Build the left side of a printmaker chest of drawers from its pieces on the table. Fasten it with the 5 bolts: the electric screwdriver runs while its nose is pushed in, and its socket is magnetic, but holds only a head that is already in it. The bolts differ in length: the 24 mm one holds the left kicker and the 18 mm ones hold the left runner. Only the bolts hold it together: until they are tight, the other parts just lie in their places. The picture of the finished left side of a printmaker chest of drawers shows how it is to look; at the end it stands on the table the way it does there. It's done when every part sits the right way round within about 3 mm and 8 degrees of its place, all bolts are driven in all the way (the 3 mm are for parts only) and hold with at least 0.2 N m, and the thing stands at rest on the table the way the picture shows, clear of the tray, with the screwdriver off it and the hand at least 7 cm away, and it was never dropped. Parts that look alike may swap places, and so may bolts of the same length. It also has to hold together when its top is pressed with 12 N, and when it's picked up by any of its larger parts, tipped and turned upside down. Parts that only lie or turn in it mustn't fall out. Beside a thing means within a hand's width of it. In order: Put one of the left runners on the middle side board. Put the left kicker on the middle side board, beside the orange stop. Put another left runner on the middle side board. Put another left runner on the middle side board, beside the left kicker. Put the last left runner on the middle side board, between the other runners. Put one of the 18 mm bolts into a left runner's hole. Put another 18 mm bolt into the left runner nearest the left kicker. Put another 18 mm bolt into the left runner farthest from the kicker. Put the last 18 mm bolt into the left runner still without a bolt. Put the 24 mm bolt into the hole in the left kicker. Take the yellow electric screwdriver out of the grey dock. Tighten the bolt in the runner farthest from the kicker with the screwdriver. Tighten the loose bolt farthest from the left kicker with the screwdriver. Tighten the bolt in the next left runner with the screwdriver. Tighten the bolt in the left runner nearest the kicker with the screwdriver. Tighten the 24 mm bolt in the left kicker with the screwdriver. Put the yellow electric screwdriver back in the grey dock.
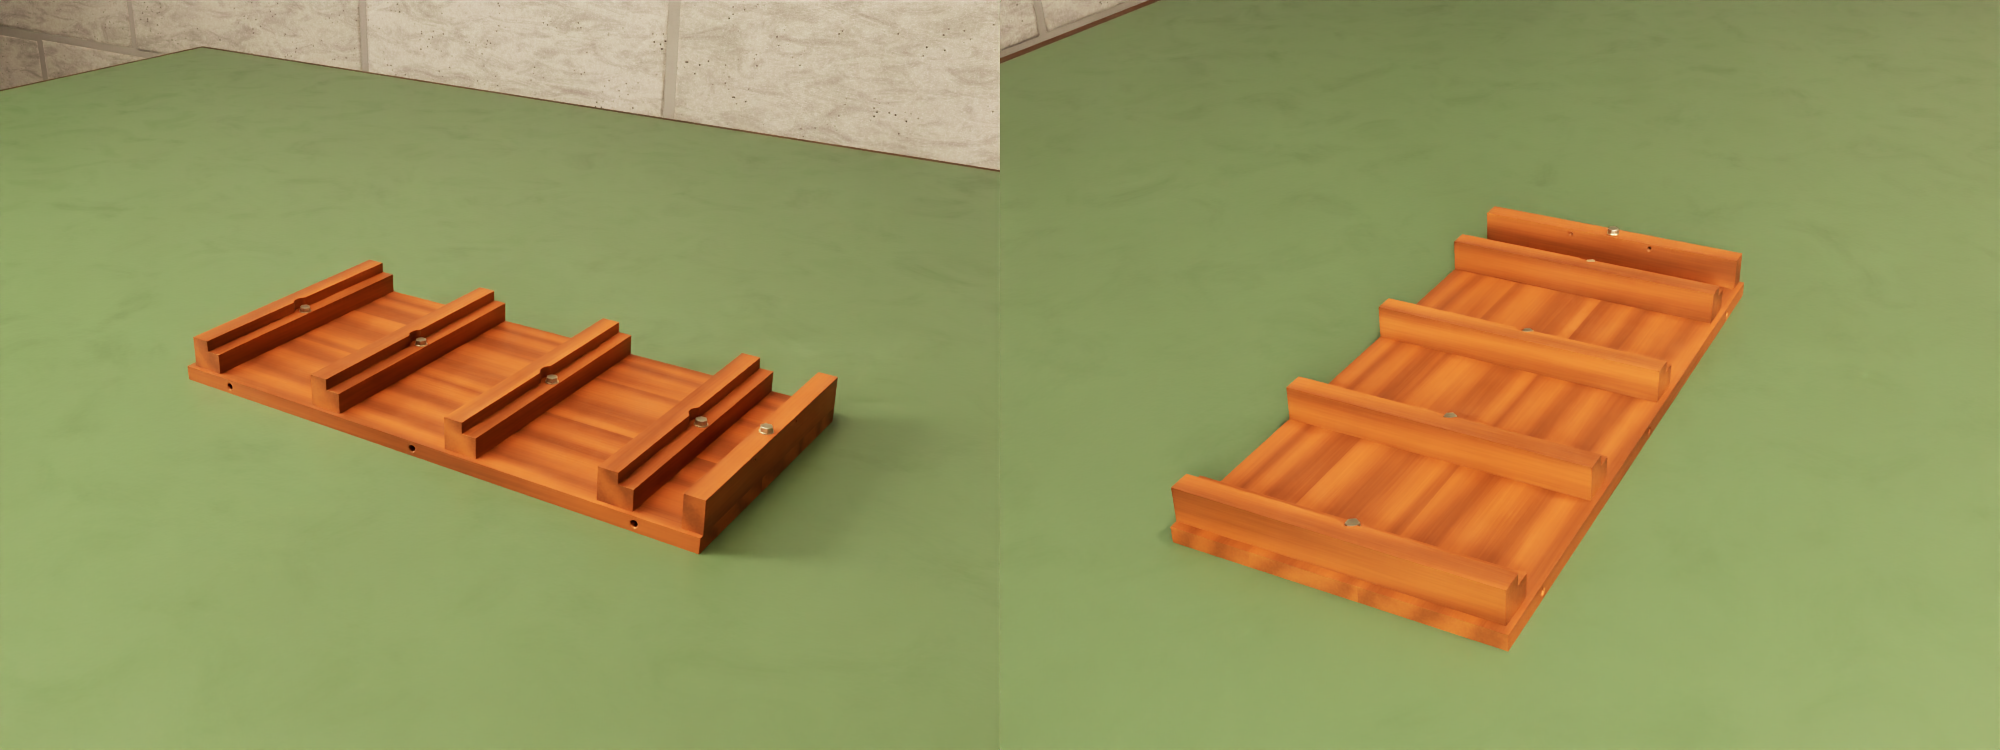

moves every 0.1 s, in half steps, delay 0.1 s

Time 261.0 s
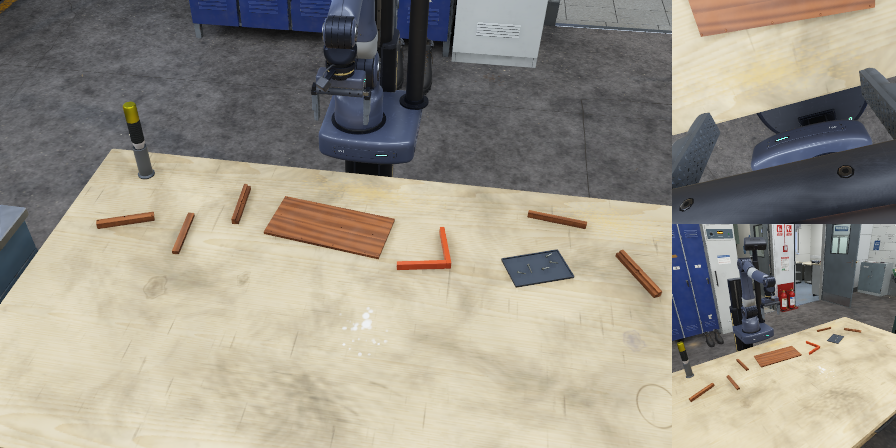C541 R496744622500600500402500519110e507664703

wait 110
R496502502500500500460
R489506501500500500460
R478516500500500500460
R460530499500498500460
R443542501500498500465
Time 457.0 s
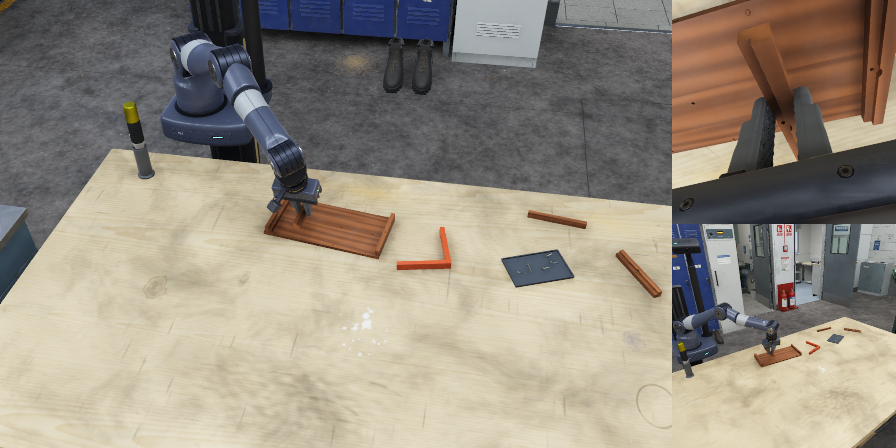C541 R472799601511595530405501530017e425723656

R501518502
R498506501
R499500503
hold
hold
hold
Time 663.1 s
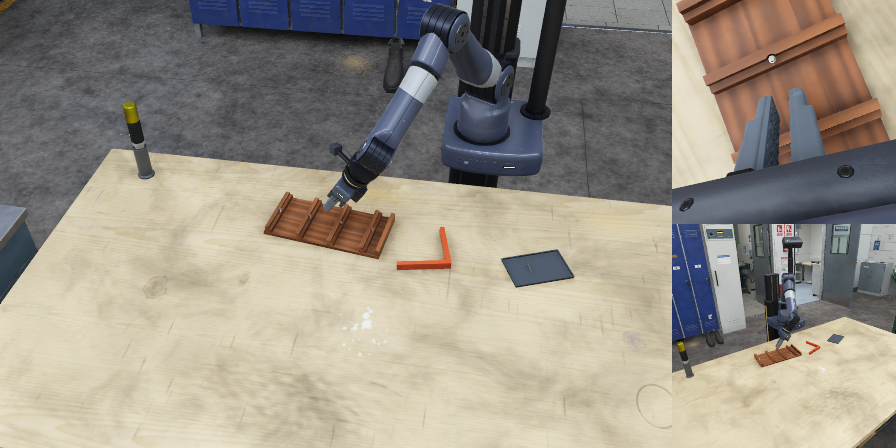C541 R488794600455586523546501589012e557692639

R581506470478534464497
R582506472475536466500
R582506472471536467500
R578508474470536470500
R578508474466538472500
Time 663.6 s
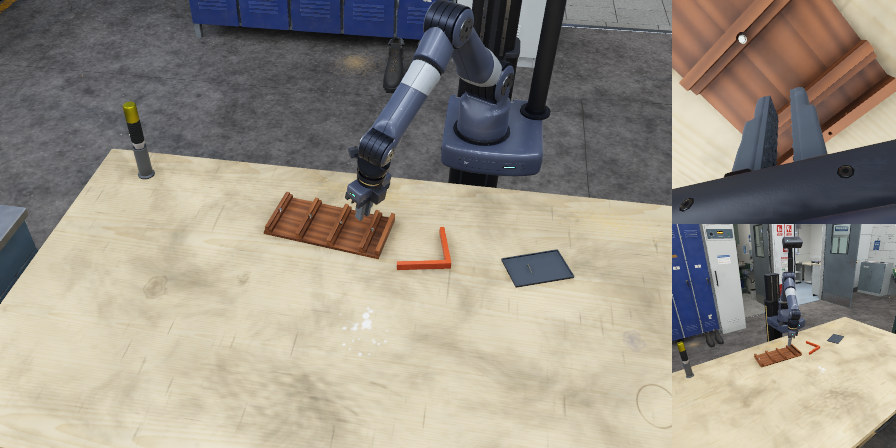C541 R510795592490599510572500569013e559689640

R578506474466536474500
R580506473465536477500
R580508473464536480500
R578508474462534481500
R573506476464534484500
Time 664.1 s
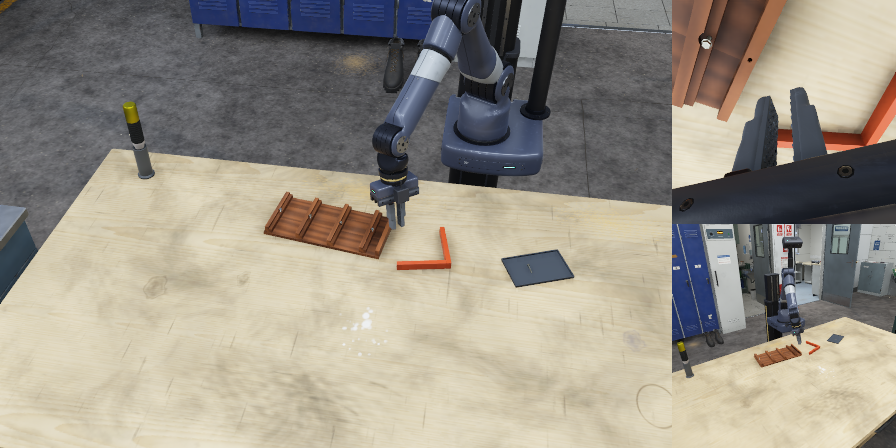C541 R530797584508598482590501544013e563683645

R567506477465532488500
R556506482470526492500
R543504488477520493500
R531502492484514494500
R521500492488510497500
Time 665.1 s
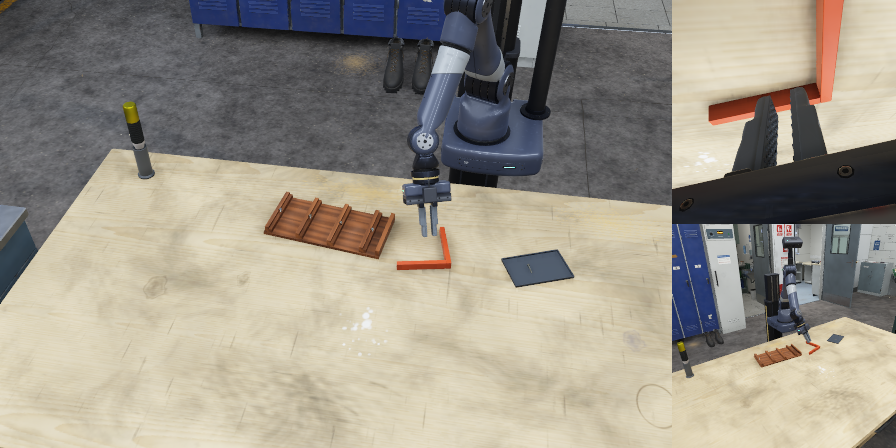C541 R549799577508584446599500513013e570679648

hold
hold
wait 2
B500502500
B500510500
B499523500
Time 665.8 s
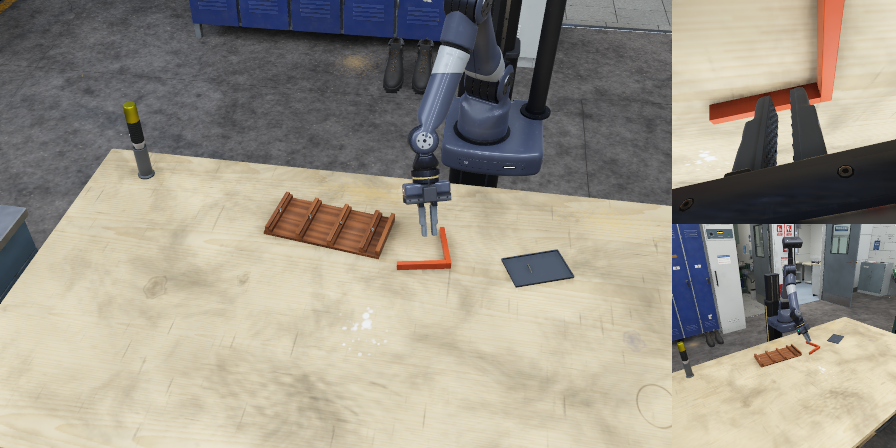C541 R549799578507584446599500513013e570679648

B499536501
R504498500 B499547501
B499554501
B498560500
B498562500
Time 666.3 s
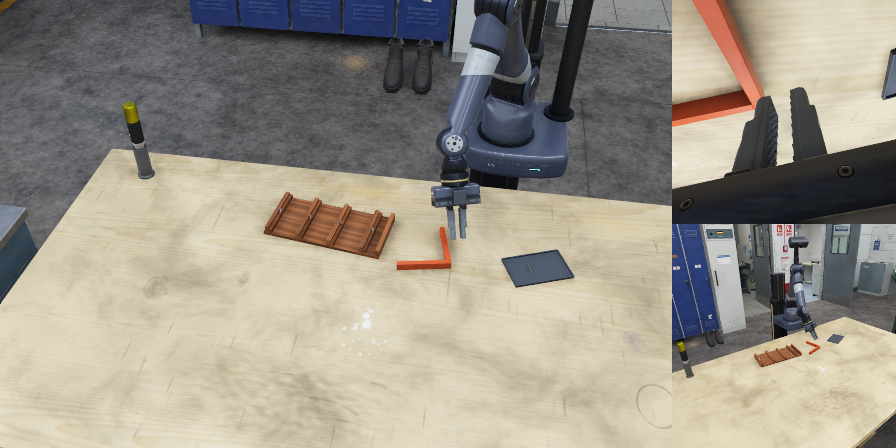C541 R570799574508584446599500514013e591679644

B499560501
B499556501
B499548501
B499537500
B499525500
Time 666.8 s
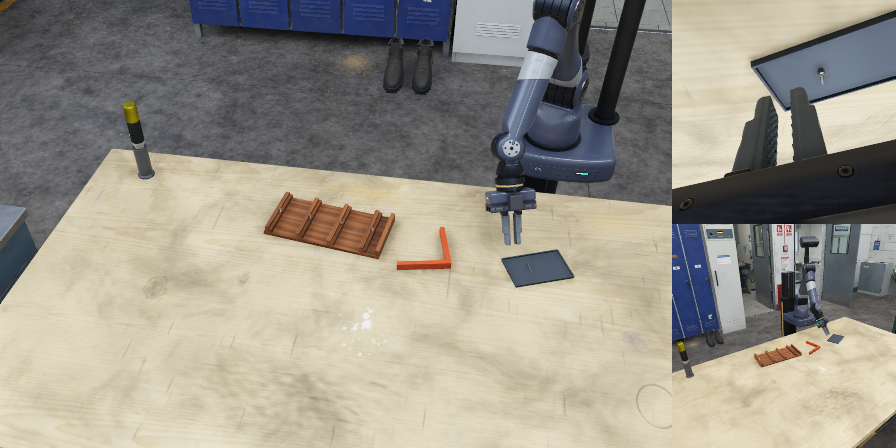C541 R601799569507584446599500514013e621679639

B499512500
hold
hold
hold
hold
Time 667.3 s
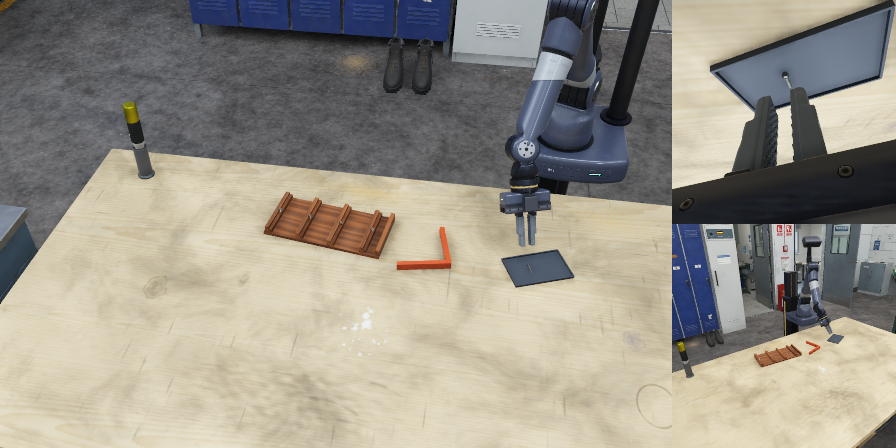C541 R607799568507584446599500514013e628679638

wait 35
R500500500
R502508495
R503518488
R505530478
R507536472
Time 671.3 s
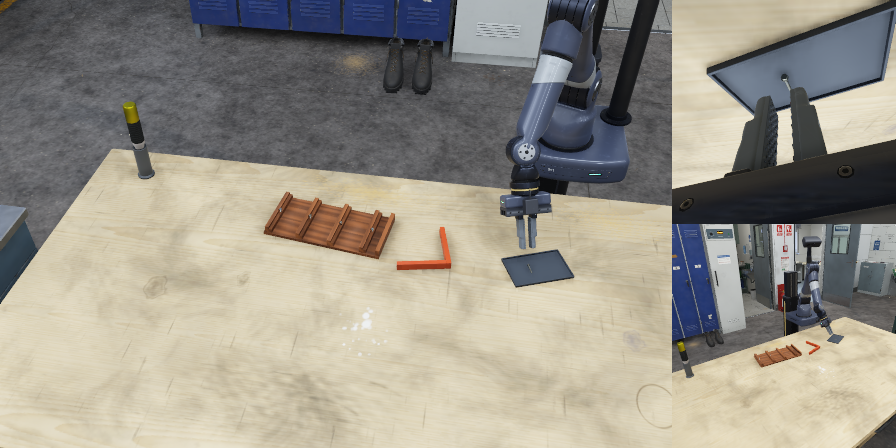C541 R608801566507584446599500514013e627680636

R506532475
R503524483
R502516490
R500508496
R499502498
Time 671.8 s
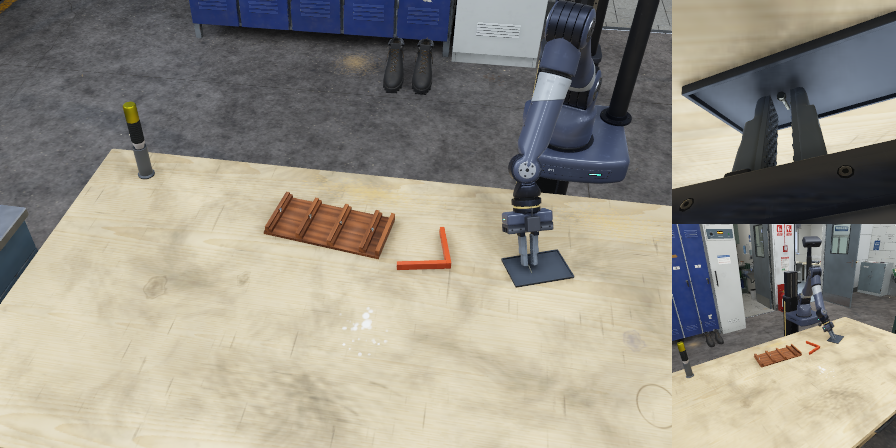C541 R609809560508584446599500514013e625686628

R500500500500500500487
hold
hold
hold
hold
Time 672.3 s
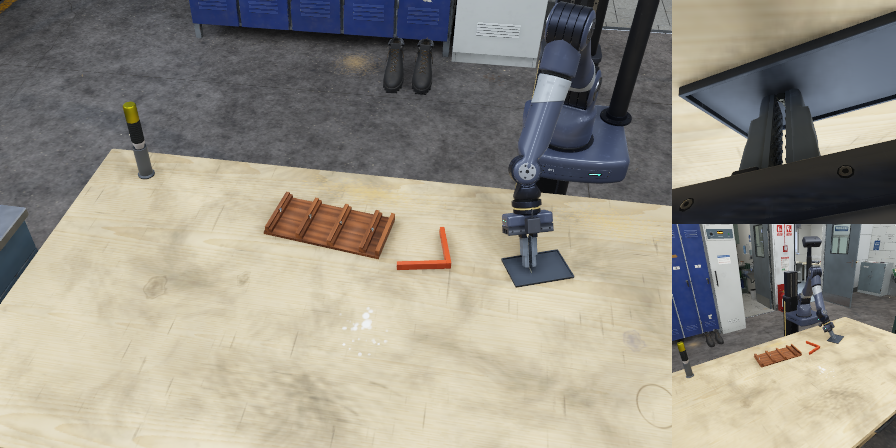C541 R609809560508584446599500514006e625686628

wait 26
R501494502
R501486502
R498474501
R494464501502498499500
R485464505507496501500
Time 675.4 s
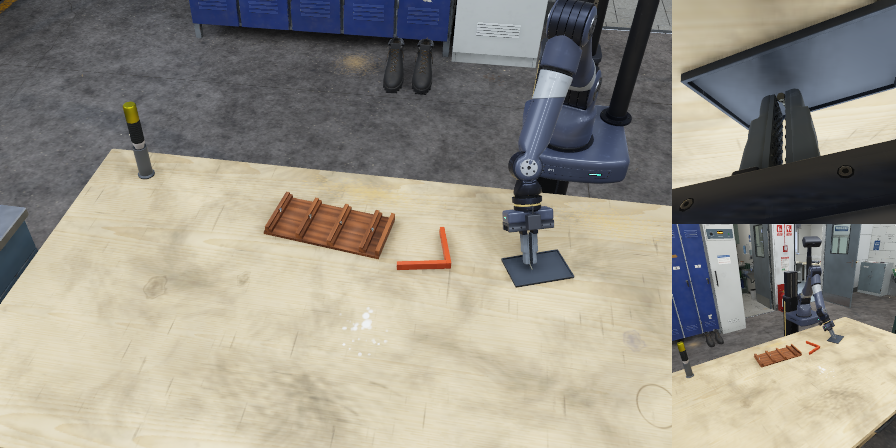C541 R609807560507584446599500514006e626685630

R474474510514494502500
R459484513520492504500
R449492518525490506500
R435494522532488507500
R423494525537486509500
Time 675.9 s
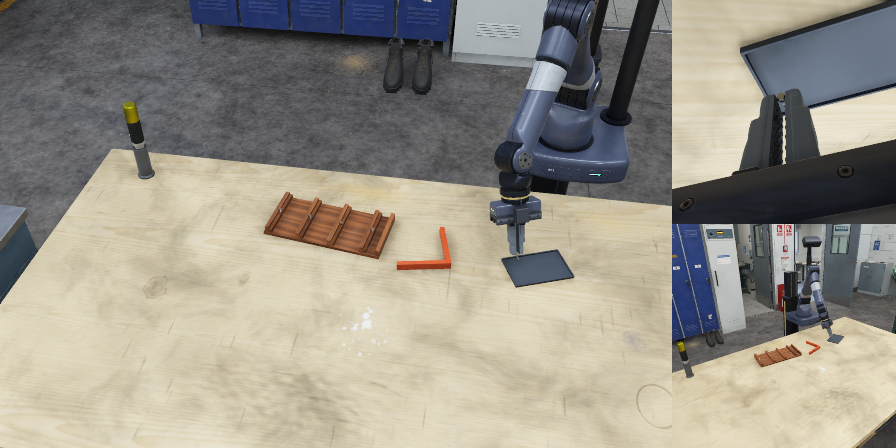C541 R599800563508592462598500522006e625683633

R411490531544484513500
R404488535547482515500
R397486535549480519500
R397486535547480520500
R399488535545480521500
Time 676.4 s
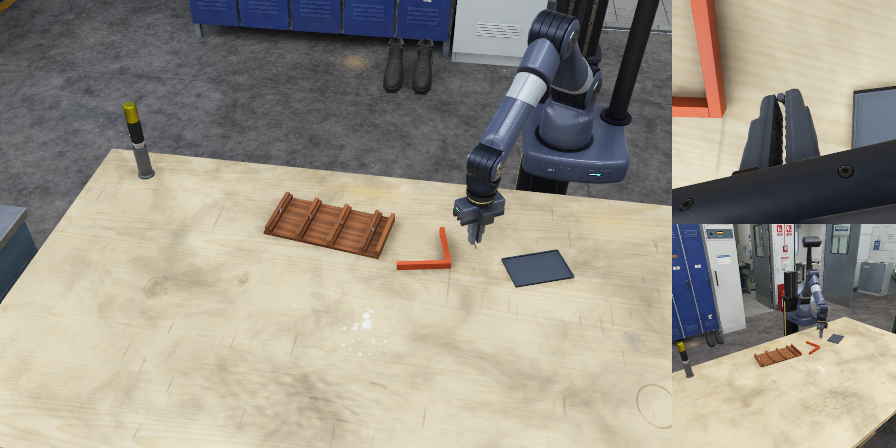C541 R573797572498600503593500537006e617691628

R401488534546480522500
R403488533545480525500
R403490533543478526500
R401490534541478527500
R400490532541480530500
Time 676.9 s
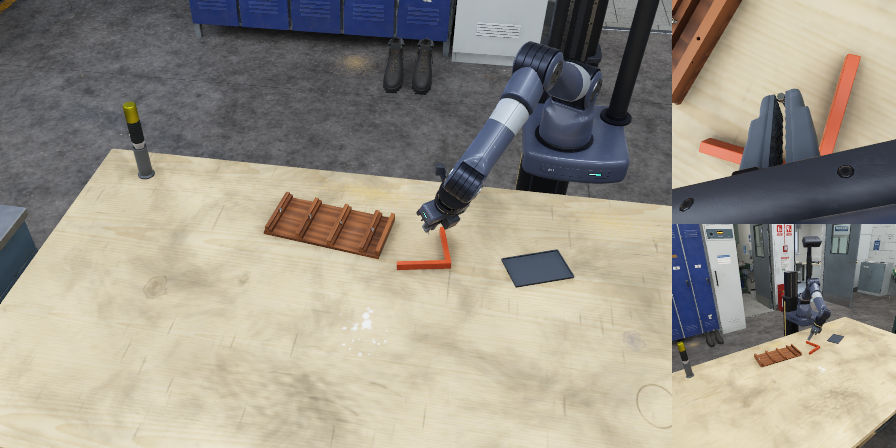C541 R546794581474588540585501553006e609706619

R405494529538480529500
R417498526534480526500
R439510520525484521500
R466526512515490513500
R486528504507496506500
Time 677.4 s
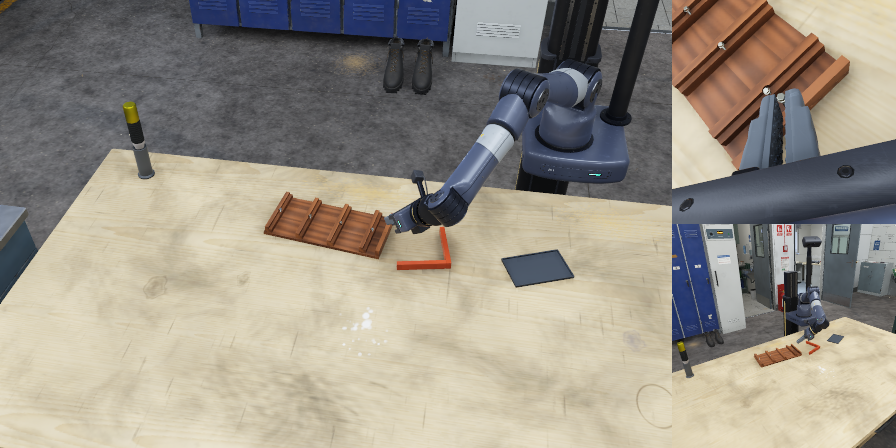C541 R524795588449564557576502565006e602721614

R498522501503498501500
R501512502
hold
hold
hold
hold
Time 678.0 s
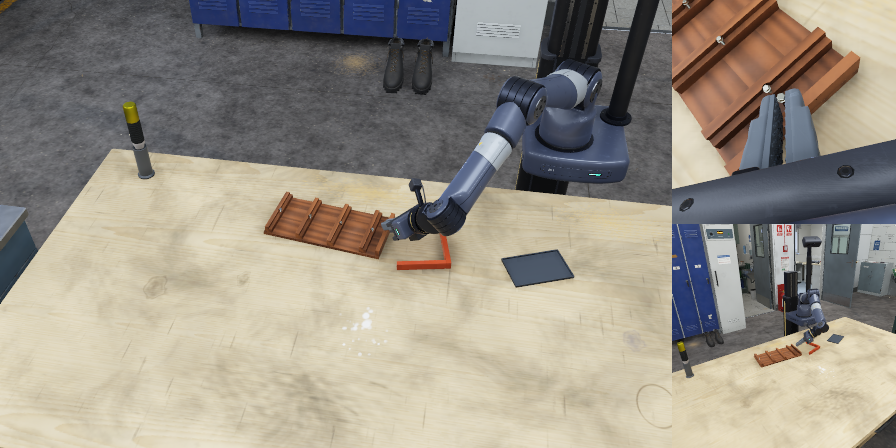C541 R523799588447562558575501567006e601725613

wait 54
R503500501
R504504503
R504506503
R501506502
R501504502
R501502502
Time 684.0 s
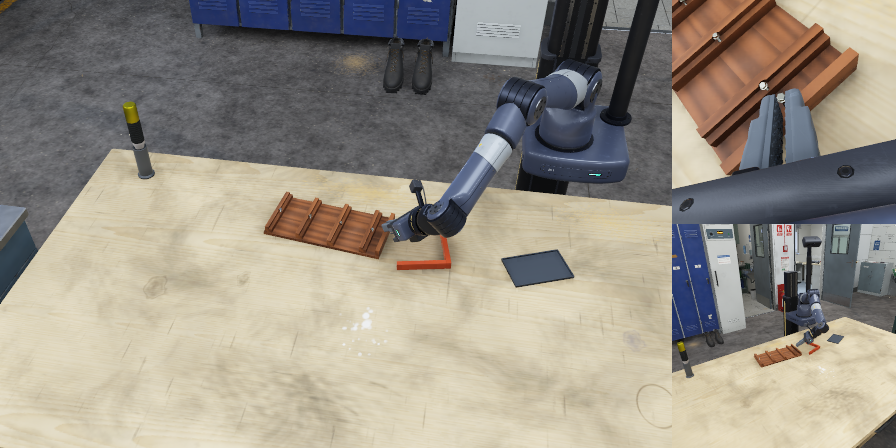C541 R523800588447562558575501567006e601725613

R501500502
R501502502
hold
R501500502
R501502502
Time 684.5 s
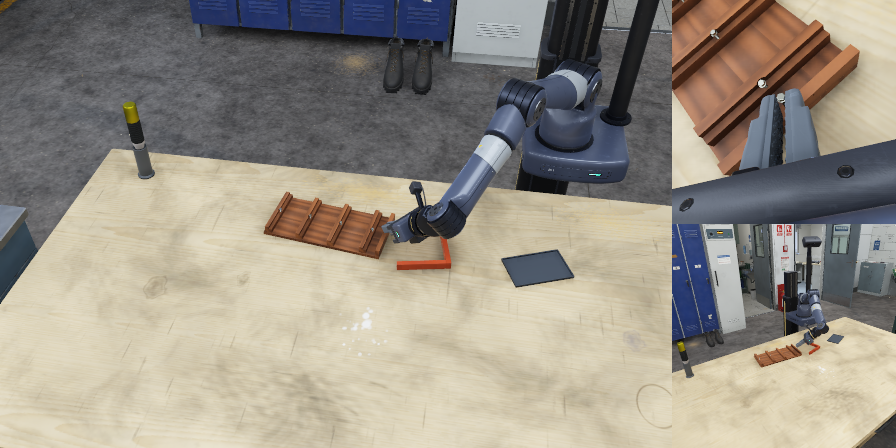C541 R523801588447562558575501567006e601726613

R501504502
R501504502
R501504502
hold
hold
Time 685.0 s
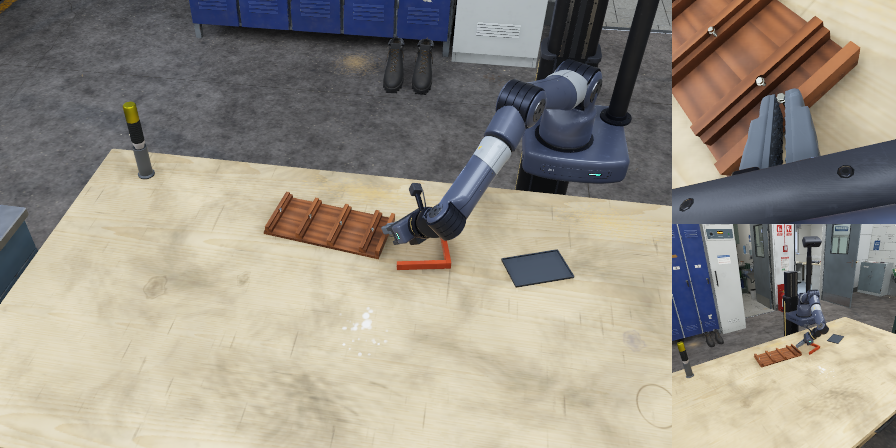C541 R523802588447562558575501567006e601727612

hold
hold
hold
hold
R501498502500500500514
R501498502500500500505
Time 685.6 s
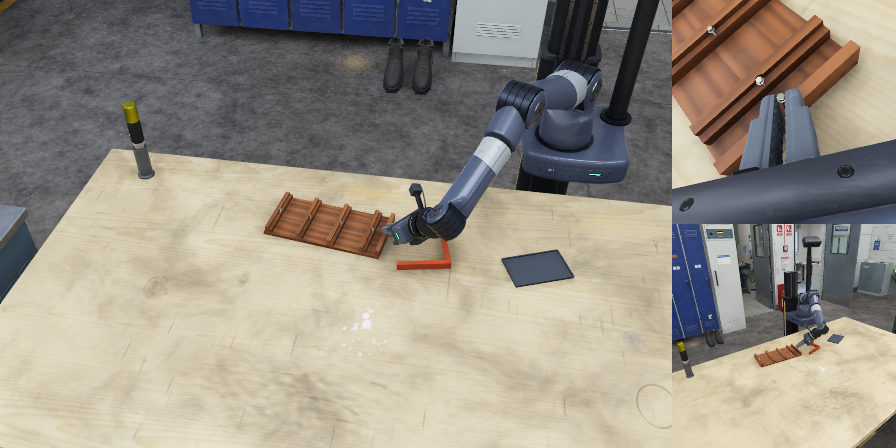C541 R523802588447562558575501567006e601727612

hold
hold
hold
hold
hold
